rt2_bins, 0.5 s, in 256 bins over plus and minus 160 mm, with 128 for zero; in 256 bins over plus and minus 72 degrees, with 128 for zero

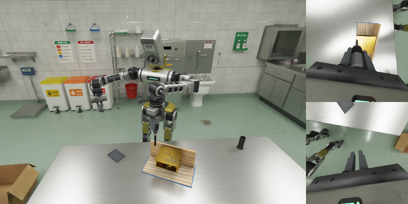R 429 -300 1054, -1 0 -100, 77 -64 -1, 12. L 576 224 1148, 2 -2 -100, -99 11 -2, 33. Base. Camera 1244 522 1650, -81 -38 -44, -42 91 0

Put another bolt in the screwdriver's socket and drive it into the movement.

0 128 128 128 128 128 128 228 125 131 94 128 128 129 202 128 128 128
